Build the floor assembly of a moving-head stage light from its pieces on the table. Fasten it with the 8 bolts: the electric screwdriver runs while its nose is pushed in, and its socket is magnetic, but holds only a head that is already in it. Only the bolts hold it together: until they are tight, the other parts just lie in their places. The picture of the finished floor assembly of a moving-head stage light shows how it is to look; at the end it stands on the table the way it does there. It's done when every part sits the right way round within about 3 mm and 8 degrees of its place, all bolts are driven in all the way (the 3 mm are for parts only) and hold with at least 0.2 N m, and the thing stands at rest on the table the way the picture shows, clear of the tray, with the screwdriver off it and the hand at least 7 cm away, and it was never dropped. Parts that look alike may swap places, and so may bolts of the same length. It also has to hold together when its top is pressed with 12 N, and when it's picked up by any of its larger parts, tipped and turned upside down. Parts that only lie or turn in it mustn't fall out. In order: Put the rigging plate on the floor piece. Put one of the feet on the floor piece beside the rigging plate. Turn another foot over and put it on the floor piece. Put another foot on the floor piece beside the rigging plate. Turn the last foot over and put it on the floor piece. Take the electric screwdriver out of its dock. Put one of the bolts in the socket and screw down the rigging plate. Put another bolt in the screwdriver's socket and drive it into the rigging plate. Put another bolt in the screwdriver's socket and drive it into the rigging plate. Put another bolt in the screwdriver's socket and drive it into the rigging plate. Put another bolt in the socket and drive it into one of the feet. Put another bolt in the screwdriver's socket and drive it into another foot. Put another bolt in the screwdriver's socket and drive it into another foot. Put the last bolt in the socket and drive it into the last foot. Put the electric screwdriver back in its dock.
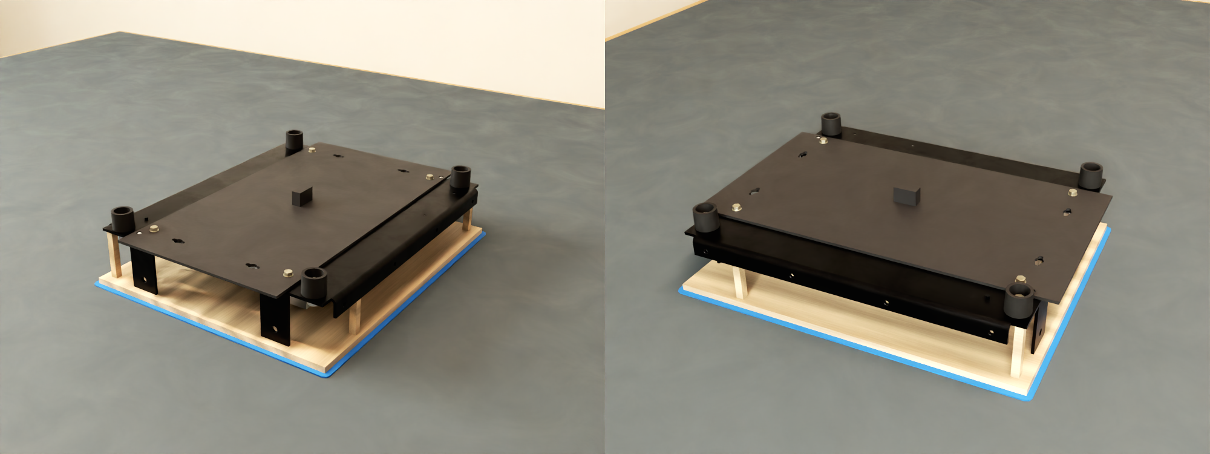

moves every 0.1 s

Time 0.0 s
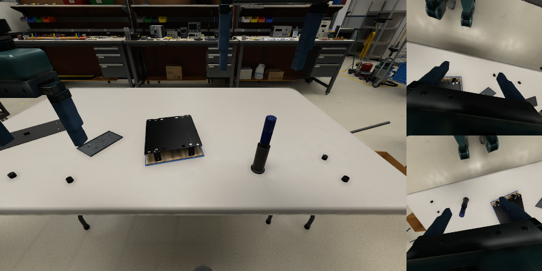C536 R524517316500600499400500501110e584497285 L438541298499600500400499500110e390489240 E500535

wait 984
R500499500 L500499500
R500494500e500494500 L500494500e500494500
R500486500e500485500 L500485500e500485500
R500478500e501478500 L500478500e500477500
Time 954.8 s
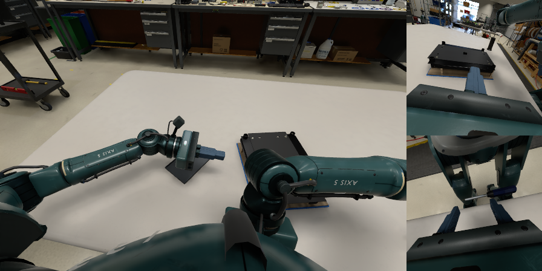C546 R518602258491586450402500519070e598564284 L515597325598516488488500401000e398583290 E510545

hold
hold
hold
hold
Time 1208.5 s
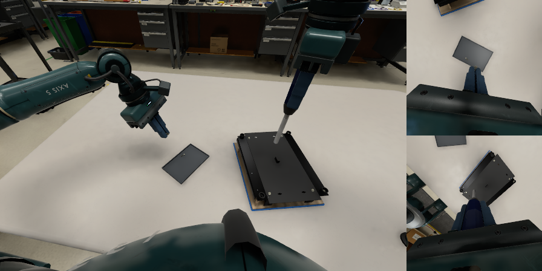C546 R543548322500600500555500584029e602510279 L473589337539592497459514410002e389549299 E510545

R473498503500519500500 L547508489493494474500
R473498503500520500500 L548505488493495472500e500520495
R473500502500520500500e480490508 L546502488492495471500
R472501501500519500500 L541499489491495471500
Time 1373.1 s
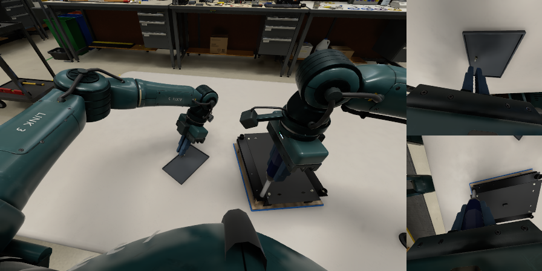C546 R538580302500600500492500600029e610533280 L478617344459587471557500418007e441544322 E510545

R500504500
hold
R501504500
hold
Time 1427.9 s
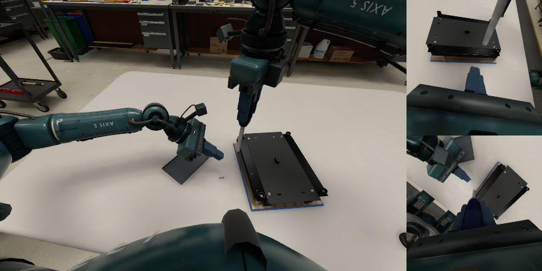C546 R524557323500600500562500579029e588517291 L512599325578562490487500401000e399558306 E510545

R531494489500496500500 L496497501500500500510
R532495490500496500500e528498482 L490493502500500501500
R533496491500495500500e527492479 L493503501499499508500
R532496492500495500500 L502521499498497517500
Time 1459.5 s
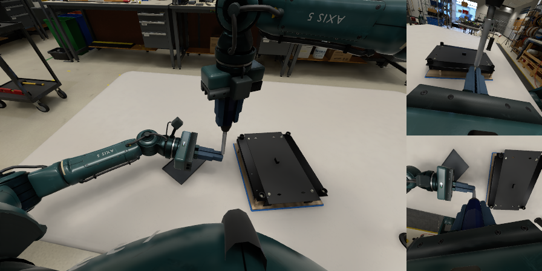C546 R513564326501600500594499533029e580514294 L513598325598516487487500401002e398583289 E510545

R499498499500523500500
R500498498500530500500
R501499499500531500500
R501499500500528500500
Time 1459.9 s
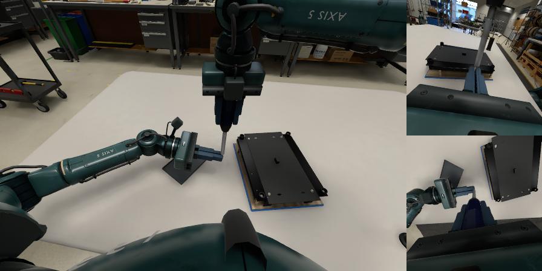C546 R513564326501600500600499493029e580512293 L513598325598516487487501401002e398583289 E510545

R500499501500524500500
R500500501500505500500
R499500500500480500500
R500500499500467500500
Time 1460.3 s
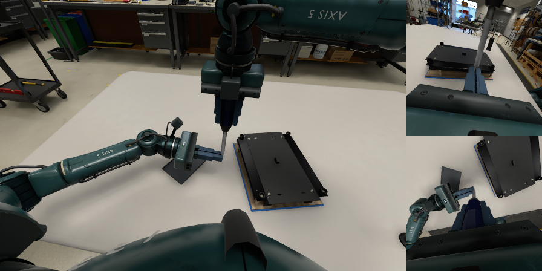C546 R513564326501600500599499487029e580512293 L513598325598516487487500401002e398583289 E510545

R500500499500464500500
R501499499500464500500
R500499500500464500500e501503501
R500499500500465500500
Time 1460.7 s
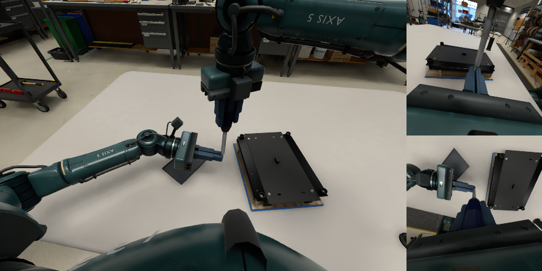C546 R513564326501600500591499542029e580514294 L513598325598516487487501401002e398583289 E510545

R500500500500468500500
R500500500500469500500
R500500500500470500500
R500500500
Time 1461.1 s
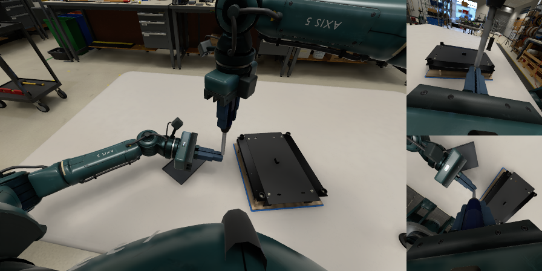C546 R513565326501600500561499579029e580517295 L513599325598516487487500401002e398583289 E510545

R500500500500503500500
R501500500500509500500
R501499500500505500500
L500499500500500499500
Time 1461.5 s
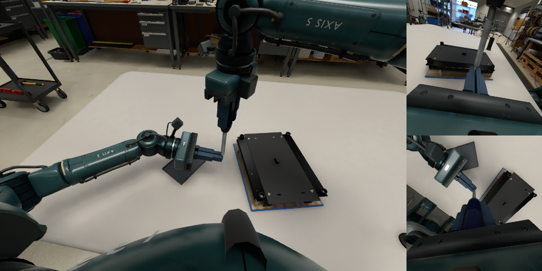C546 R513565326500600500565500576029e580517295 L513599325598516487487500401002e398583289 E510545

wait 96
R500500500
hold
R500500501
R499500502
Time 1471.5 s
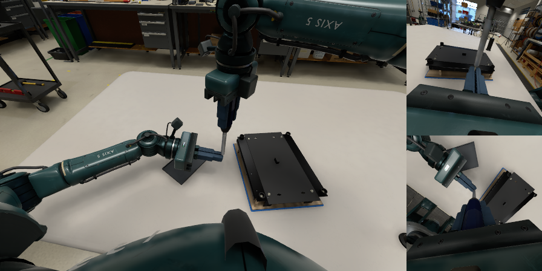C546 R513565326500600500565500576029e580517295 L513599325598515487487500401002e398583289 E510545

R499500501
R499499499
R500499498500490501500
R501499499500477501500
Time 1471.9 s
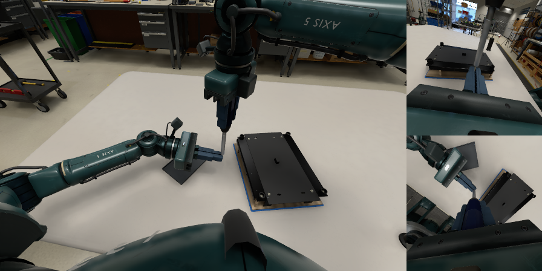C546 R512565326501600500564499577029e580517295 L513599325598515487487501401002e398583289 E510545

R501499501500470500500
R500499502500469500500
R499500501500471500500
R499500500500475500500
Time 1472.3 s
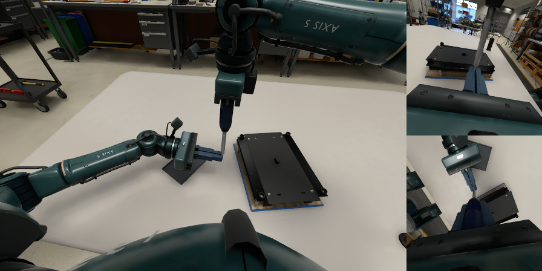C546 R512564327500600500524500597029e580519295 L513599325598515488487501401002e398583289 E510545

R499500499500495500500
R500500499500520501500
R500500500500533501500
R500500501500536500500e500493497
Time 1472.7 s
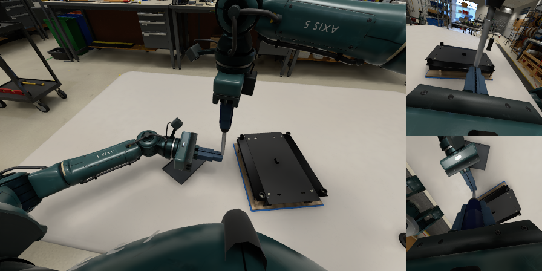C546 R512565327500600500537500593029e580519295 L513599325598515487487501401002e398583289 E510545

R499500500500536500500
R499500500501536500500
R500500500501535500500
R500500500500534500500
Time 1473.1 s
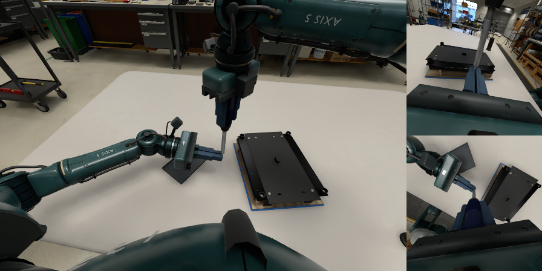C546 R513564326501600500580499560029e579515294 L513598325598515488487500401002e398583289 E510545

R500500500500532501500
R500499500501529501500
hold
R500499500500497500500
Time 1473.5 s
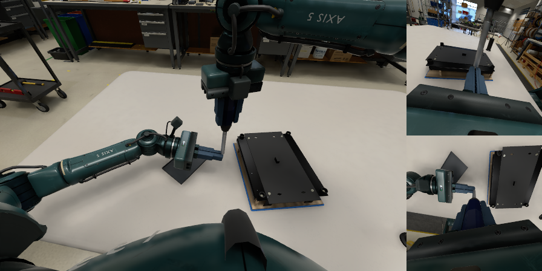C546 R513564326500600500597500526029e580514294 L513598326598515488487500401001e398583289 E510545

R500499500500491500500
hold
hold
hold
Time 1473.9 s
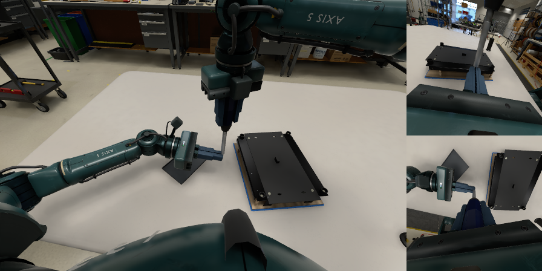C546 R513564326500600500594500533029e580514294 L513598325598515487487501401001e398583289 E510545

hold
hold
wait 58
L500501500500500500514
L500501500500500500511
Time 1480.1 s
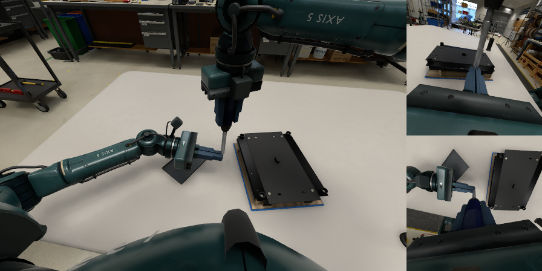C546 R513564326500600500594500533029e580514294 L513598325598515487487501401003e398583289 E510545

L500500500
hold
hold
hold
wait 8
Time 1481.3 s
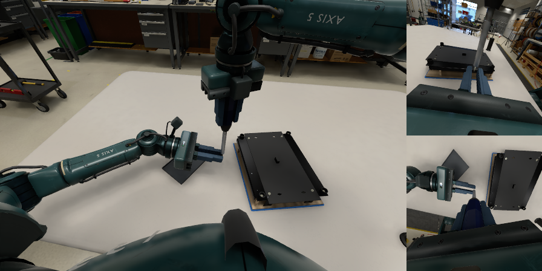C546 R513564326500600500594500533029e580514294 L513598325598515487487500401012e398583289 E510545

hold
hold
hold
hold
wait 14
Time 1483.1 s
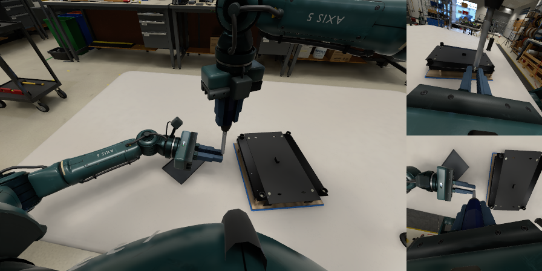C546 R513564326500600500594500533029e580514294 L513598325598515487487500401012e398583289 E510545

hold
hold
hold
hold
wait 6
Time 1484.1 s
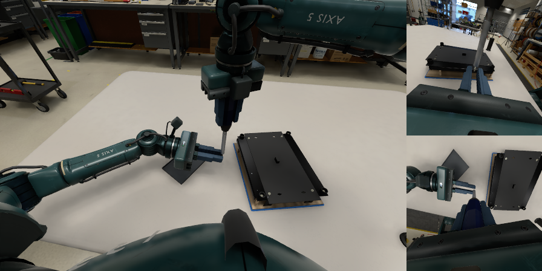C546 R513564326500600500594500533029e580514294 L513598325598515487487500401012e398583289 E510545

hold
hold
hold
hold
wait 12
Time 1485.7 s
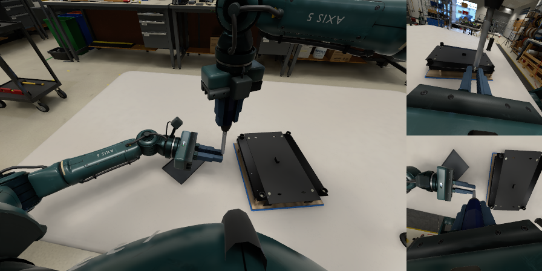C546 R513564326500600500594500533029e580514294 L513598325598515487487500401012e398583289 E510545

hold
hold
hold
hold
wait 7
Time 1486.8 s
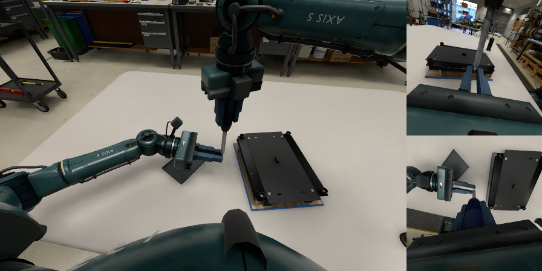C546 R513564326500600500594500533029e580514294 L513598325598515487487500401012e398583289 E510545

hold
hold
hold
hold
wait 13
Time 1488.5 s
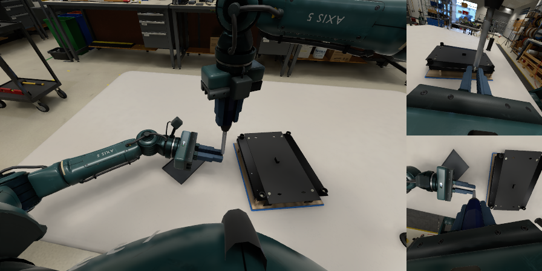C546 R513564326500600500594500533029e580514294 L513598325598515487487500401012e398583289 E510545

hold
hold
hold
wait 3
L498500500
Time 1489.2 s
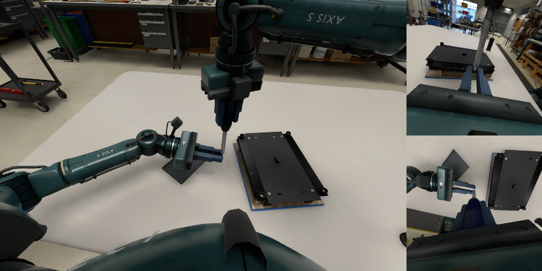C546 R513564326500600500594500533029e580514294 L513598325598515487487500401012e398583289 E510545

L491499500
L482497501499500504500
L474494501498499511500
L469493501498499518500
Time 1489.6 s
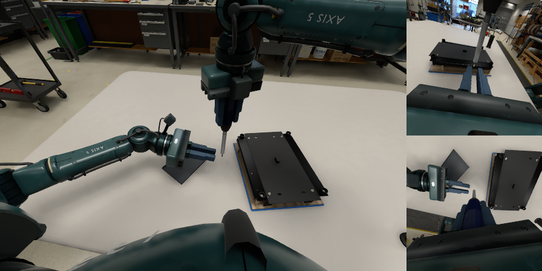C546 R513564326500600500594500533029e580514294 L506597326597522488488498401012e392577289 E510545

L466497501497498524500
R502499503500498500500 L464500501497497527500
R506500509500493500500 L463500502497497528500
R511501516500487500500 L461499503497496528500
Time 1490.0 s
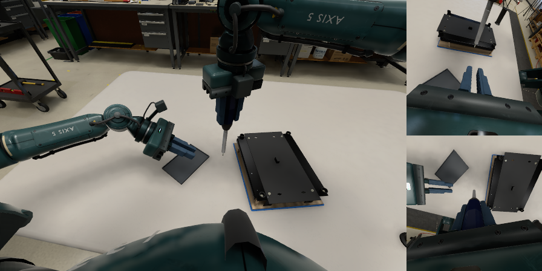C546 R514564328500600500593500538029e580515294 L490596327581557490494491401012e383559290 E510545

R516501523500479500500 L458497502497495528500
R518501526500472500500 L454495502498494528500
R517502525501470500500 L454492502499495526500e494478497
R516503524501469500500 L454490502499495524500
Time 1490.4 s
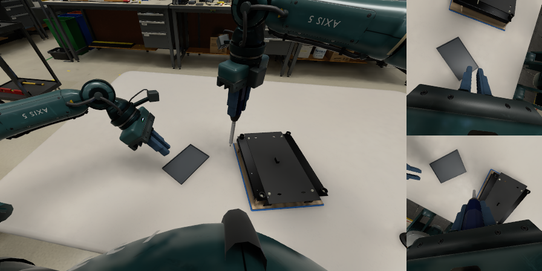C546 R521565339500600500571500570029e581518295 L470594328552585494507488401012e379548288 E510545

R516503523500468500500 L453490502499495523500
R516503523500468500500 L453490503500495521500
R516503524501468500500 L453490503501495520500
R516504524501469500500 L455492502500496518500
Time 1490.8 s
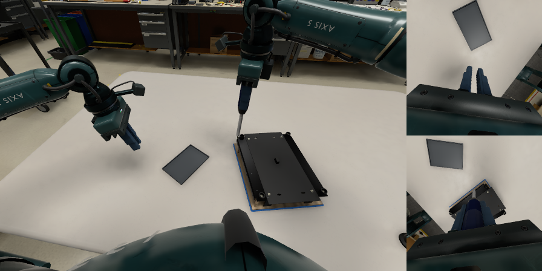C546 R528568349500600500530500595029e581522296 L449590329523597498519494402012e377544285 E510545

R516507525500470500500 L455495501500497516500
R514510522500476499500 L462500501501497513500
R510512514501485499500 L476506501501498510500
R506509507501492500500 L488507500500499507500
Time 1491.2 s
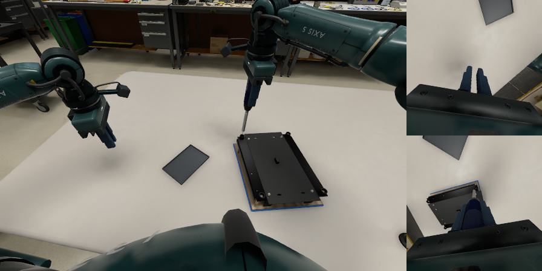C546 R534572358500600500497500600029e578525297 L434589330504600500525499403012e374542282 E510545

R503504503 L496504500
hold
hold
hold
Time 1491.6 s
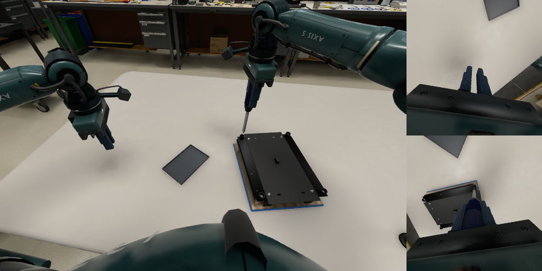C546 R535574359500600500493500600029e578526298 L432591330500600500525500403012e375542282 E510545

hold
hold
hold
hold
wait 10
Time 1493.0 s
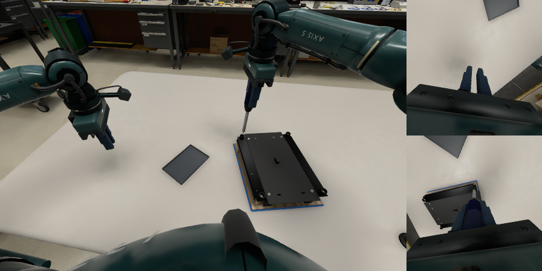C546 R535573359500600500493500600029e578526298 L432591330500600500525500403012e375542282 E510545

hold
hold
hold
hold
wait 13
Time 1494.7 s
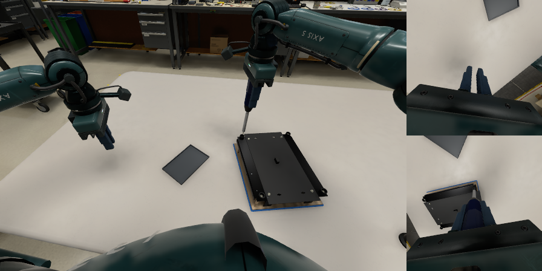C546 R535573359500600500493500600029e578526297 L432591330500600500525500403012e375542282 E510545

hold
hold
hold
hold
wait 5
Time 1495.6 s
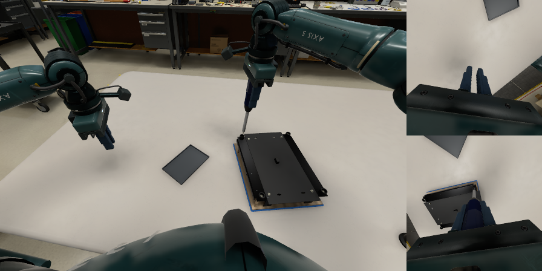C546 R535573359500600500493500600029e578526298 L432591330500600500525500403012e375542282 E510545

hold
hold
hold
hold
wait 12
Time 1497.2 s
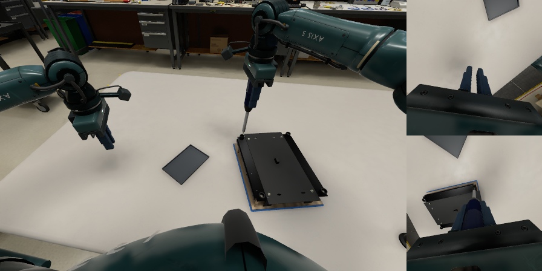C546 R535573359500600500493500600029e578526297 L432591330500600500525500403012e375542282 E510545

hold
hold
hold
hold
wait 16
